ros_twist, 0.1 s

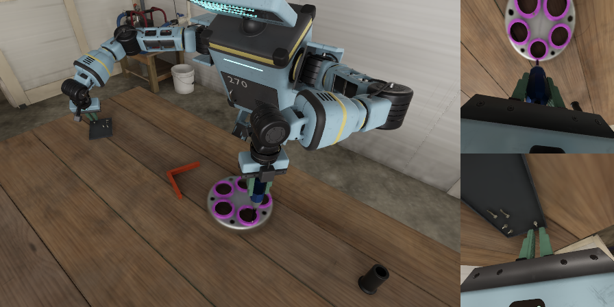R 482 -603 29, -28 -33 -90, 76 -65 0, 10. L 548 295 200, 0 0 -100, -71 71 0, 33. Base. Camera 962 460 713, -63 -39 -67, -56 83 4

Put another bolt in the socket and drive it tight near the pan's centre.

right_twist: {linear: {x: 0.000, y: 0.000, z: -0.031}, angular: {x: 0.00, y: 0.00, z: -0.04}}
right_gripper: {position: 0.010}
left_twist: {linear: {x: -0.001, y: -0.002, z: -0.012}, angular: {x: 0.00, y: 0.00, z: 0.00}}
left_gripper: {position: 0.000}
cmd_vel: {linear: {x: 0.000, y: 0.000}, angular: {z: 0.00}}
